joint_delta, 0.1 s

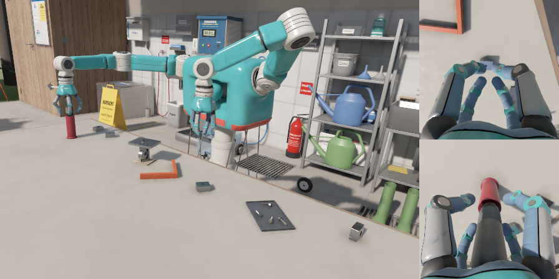R joints 81 58 -75 51 96 -87 -159, 596 -443 131, 0 1 -100, -98 20 1, 57, tips 0 -35 123, 34 0 123, 0 35 123, -35 0 123. L joints 126 72 -123 121 -67 61 -103, 394 269 179, 0 -1 -100, -94 -34 0, 16, tips 0 15 123, 15 0 123, 0 -15 123, -15 0 123. Torso joints 374. Base. Camera 1041 986 470, -66 -69 -31, -73 68 6

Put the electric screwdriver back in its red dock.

R522505506494500470496501t500500500i500500500m500500500r499500500 L501501500500500500500501t500499499i500500500m500500500r500500500 B500500500
